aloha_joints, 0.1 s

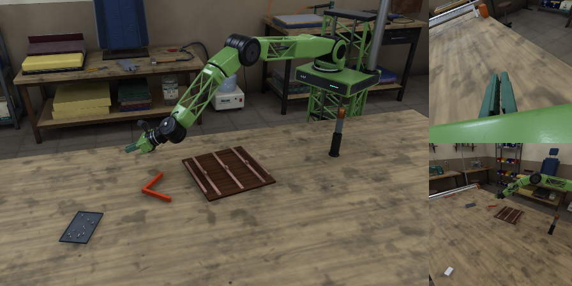R joints 0 76 54 -94 41 -60, 1271 -152 76, 61 -65 -46, -72 -69 2, 6. Torso joints 700. Base. Camera 1822 1108 874, -55 -67 -50, -77 64 -1
[-0.004, 1.323, 0.939, -1.635, 0.707, -1.056, 0.06, 0.700, 0.000, 0.000, 0.000]

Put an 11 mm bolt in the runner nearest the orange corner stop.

[-0.006, 1.250, 1.048, -1.394, 0.607, -1.278, 0.00, 0.700, 0.000, 0.000, 0.000]
